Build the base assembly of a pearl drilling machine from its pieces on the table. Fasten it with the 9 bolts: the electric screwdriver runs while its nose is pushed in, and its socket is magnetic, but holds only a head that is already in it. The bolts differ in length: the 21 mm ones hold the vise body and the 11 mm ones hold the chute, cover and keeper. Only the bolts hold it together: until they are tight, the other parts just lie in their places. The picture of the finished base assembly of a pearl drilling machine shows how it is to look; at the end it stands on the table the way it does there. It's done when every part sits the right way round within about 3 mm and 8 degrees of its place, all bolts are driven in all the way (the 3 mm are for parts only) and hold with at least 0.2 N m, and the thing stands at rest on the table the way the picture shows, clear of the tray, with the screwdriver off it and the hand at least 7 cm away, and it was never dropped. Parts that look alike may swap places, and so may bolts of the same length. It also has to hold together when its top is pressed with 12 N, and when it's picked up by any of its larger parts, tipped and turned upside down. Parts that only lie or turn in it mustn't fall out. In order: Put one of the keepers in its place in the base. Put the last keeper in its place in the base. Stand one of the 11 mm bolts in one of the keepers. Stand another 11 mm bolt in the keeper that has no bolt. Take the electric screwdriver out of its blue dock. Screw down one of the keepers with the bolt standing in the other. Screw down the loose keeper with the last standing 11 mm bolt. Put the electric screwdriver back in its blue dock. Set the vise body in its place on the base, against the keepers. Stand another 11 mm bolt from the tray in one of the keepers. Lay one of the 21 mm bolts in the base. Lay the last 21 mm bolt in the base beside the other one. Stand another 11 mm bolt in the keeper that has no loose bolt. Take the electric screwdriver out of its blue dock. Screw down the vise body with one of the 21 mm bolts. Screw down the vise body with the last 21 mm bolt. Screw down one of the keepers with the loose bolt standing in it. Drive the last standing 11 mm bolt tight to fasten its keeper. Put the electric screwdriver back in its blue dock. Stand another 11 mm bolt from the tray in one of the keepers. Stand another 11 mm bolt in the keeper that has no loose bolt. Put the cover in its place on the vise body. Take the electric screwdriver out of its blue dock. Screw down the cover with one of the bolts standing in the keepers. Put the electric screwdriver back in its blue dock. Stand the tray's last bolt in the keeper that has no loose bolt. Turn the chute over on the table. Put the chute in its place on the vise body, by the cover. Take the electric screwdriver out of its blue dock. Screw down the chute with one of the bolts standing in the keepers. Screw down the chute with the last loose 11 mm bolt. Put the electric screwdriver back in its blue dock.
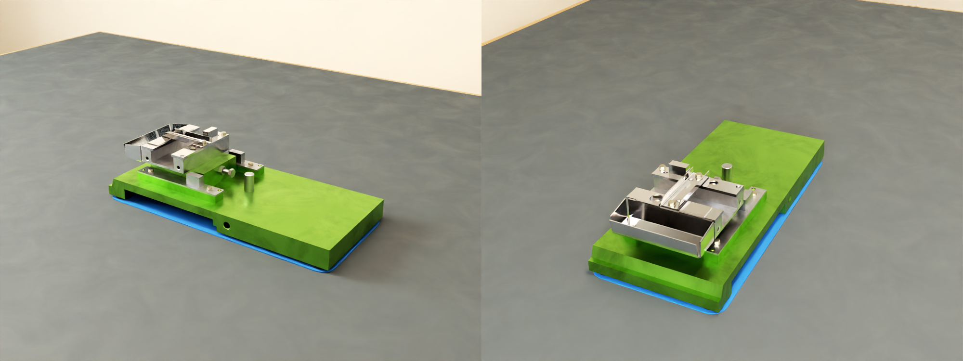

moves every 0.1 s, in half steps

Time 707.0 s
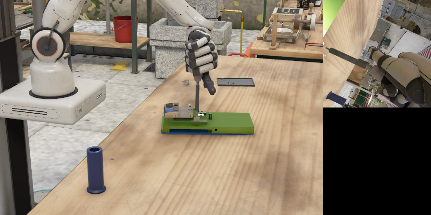C519 R517612632431523431571498429000t593635613i531549591m508549578r483549573l460554582e456527699

R502486486512500498500
R507478473521500496500
R508490460531500493500
R508510456536500496500
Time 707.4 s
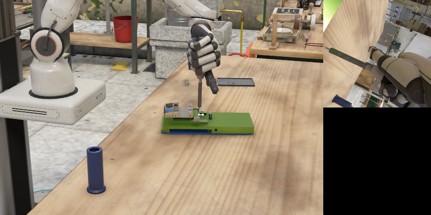C519 R519611626431535436570509429000t593635613i531549591m508549578r483549573l460553582e452525696

R511528459534498497500
R514538471526498496500
R510536487515498495500
R502530494
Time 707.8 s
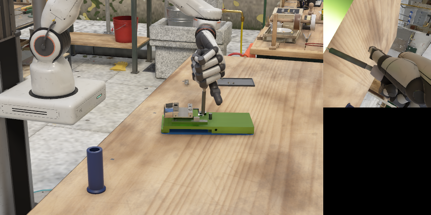C519 R521620621431544442570520432000t593635613i531549591m508549578r483549573l460553582e453526692

R498514499
R497504501
R499498502501500498500
hold
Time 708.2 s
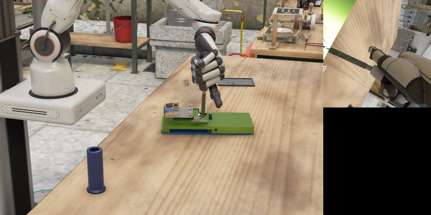C519 R521621621432545442571519432000t593635613i531549591m508549578r483549573l460553582e453526692

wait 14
R498498499
hold
R496500498
R496502498
